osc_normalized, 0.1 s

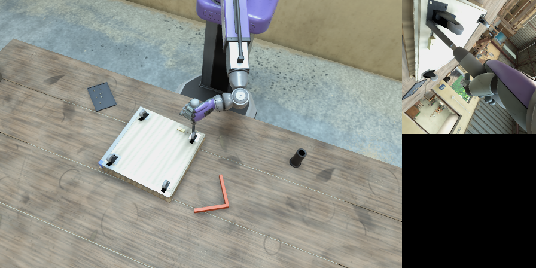R 627 9 183, -10 -99 -6, 98 -8 -19, 0, tips 35 65 102, 19 32 74, 6 29 74, -8 26 69, -20 27 70. Base. Camera 1275 283 1107, -51 -14 -85, -35 94 5

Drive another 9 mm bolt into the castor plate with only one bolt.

[-0.003, -0.005, 0.011, 0.000, 0.000, 0.000, 1.00, 0.000, 0.000, 0.000, 0.000, 0.000, 0.000, 0.000, 0.000, 0.000, 0.000, 0.000, 0.000, 0.000, 0.000, 0.000, 0.000, 0.000, 0.000]
